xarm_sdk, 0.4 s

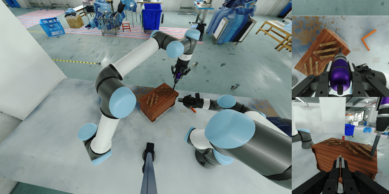R 389 -198 233, 17 97 -16, 98 -18 0, 2. L 511 -145 368, -1 1 -100, 0 -100 -1, 35. Camera -87 11 856, 60 9 -80, 15 -99 0
right.set_servo_cartesian([388.7, -197.9, 233.0, -179.1, -81.0, 78.9])
right.set_gripper_position(21)
left.set_servo_cartesian([510.7, -145.5, 367.8, -179.6, 0.3, 0.1])
left.set_gripper_position(353)

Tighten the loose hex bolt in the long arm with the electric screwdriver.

right.set_servo_cartesian([388.8, -197.9, 233.1, -179.2, -81.0, 79.0])
right.set_gripper_position(6)
left.set_servo_cartesian([510.6, -145.4, 368.5, -179.6, 0.3, 0.1])
left.set_gripper_position(256)
